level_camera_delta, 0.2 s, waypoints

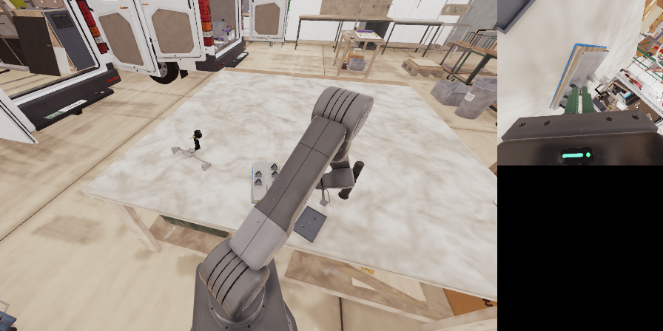R 192 657 573, -75 55 36, -66 -59 -47, 6. Base. Camera 736, 0 68 73, 100 0 0

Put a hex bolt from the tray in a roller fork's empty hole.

R498501511515480492501 B500500500
